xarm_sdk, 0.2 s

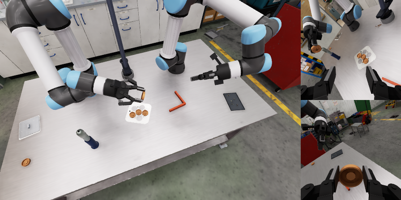R 493 -11 344, 40 87 -29, 79 -49 -37, 42. L 478 288 324, -38 -84 -38, -53 54 -66, 55. Camera 871 -69 829, -56 16 -81, 33 94 -4
right.set_servo_cartesian([492.8, -10.6, 343.7, -127.8, -62.1, 9.7])
right.set_gripper_position(417)
left.set_servo_cartesian([477.6, 287.9, 323.6, -120.0, -40.8, 176.3])
left.set_gripper_position(548)

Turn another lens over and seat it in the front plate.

right.set_servo_cartesian([481.2, -7.8, 325.0, -147.5, -62.5, 29.7])
right.set_gripper_position(298)
left.set_servo_cartesian([455.2, 331.4, 304.0, -128.9, -37.8, 181.5])
